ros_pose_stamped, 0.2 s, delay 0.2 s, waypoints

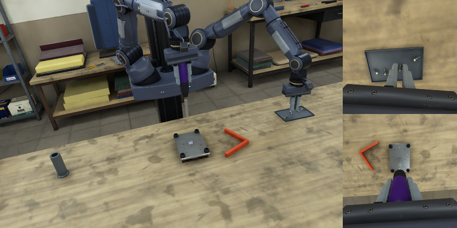R 547 -44 322, 1 0 -100, 0 -100 0, 32. L 491 487 45, 0 0 -100, -20 -98 0, 9. Base. Camera 1398 -246 688, -85 14 -50, 23 97 -12
right_pose: {position: {x: 0.5474, y: -0.0437, z: 0.3219}, orientation: {x: -1.000, y: -0.001, z: -0.003, w: 0.001}}
right_gripper: {position: 0.0319}
left_pose: {position: {x: 0.4905, y: 0.4868, z: 0.0455}, orientation: {x: 0.995, y: -0.099, z: 0.001, w: 0.001}}
left_gripper: {position: 0.0094}
base: {forward: 0.0000, left: 0.0000, turn_left: 0.000}

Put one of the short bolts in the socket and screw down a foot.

right_pose: {position: {x: 0.5479, y: -0.0439, z: 0.3236}, orientation: {x: -1.000, y: 0.000, z: 0.000, w: 0.004}}
right_gripper: {position: 0.0000}
left_pose: {position: {x: 0.4866, y: 0.4877, z: 0.0375}, orientation: {x: 0.995, y: -0.099, z: 0.001, w: 0.001}}
left_gripper: {position: 0.0097}
base: {forward: -0.0002, left: 0.0000, turn_left: 0.000}
